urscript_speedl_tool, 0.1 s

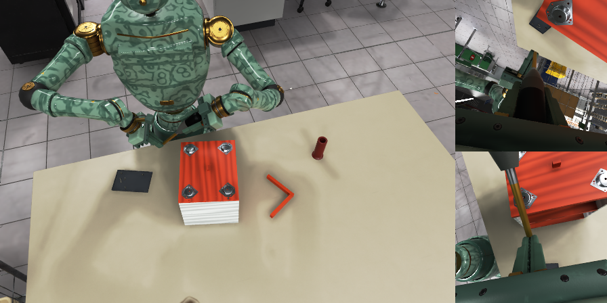R -257 977 730, 53 85 3, 6 0 -100, 2. L -153 879 733, -87 48 -12, 23 19 -95, 36. Base. Camera 1219, -1 82 58, 100 2 0

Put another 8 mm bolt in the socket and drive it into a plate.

speedl(in_tool([0.000, 0.000, 0.000, 0.00, 0.00, 0.00]), a=5) # right
rq_move(255) # right
speedl(in_tool([0.000, 0.000, 0.000, 0.00, 0.00, 0.00]), a=5) # left
rq_move(194) # left
set_base([0.000, 0.000, 0.00])
